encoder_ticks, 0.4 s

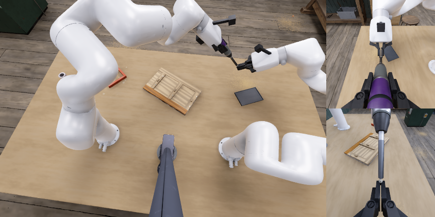R joints 78 -75 -90 126 -22 67 -84, 471 -349 176, 0 82 -57, 100 1 0, 2. L joints 80 21 -42 100 75 50 -91, 472 -199 295, 0 -78 -63, -100 0 0, 29. Camera -100 7 785, 41 5 -91, 12 -99 0
2932,1190,1027,3479,1794,2808,1093,2,2958,2290,1567,3181,2897,2612,1009,29

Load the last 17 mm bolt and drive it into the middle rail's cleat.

2932,1191,1028,3479,1795,2809,1093,0,2957,2296,1573,3180,2906,2606,1004,0
